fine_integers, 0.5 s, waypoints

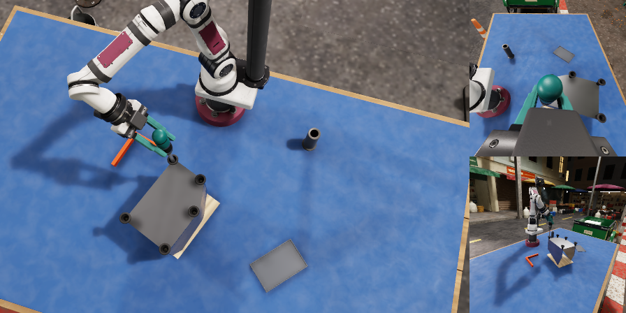R 288 -40 339, 9 64 -76, 99 -15 -1, 34. Camera 560 228 1307, -29 -10 -95, -29 96 -1
28824,-3989,33873,-19628,-16836,-7079,3442

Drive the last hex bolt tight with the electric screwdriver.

28470,-3725,33848,-19623,-16896,-7187,2449
